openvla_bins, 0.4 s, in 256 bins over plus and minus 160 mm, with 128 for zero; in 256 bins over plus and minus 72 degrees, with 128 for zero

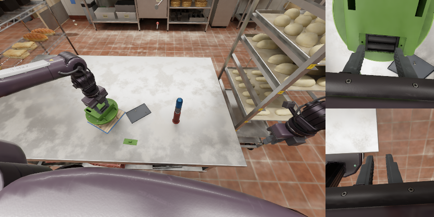R 451 138 509, 0 57 82, 100 0 0, 20. L -333 -2 678, 0 58 82, 47 -73 51, 50. Base. Head 10 55. Camera 690, 0 -57 -82

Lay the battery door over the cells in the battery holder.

128 128 128 128 128 128 47 165 157 101 128 122 119 117 128 128 128 128 128
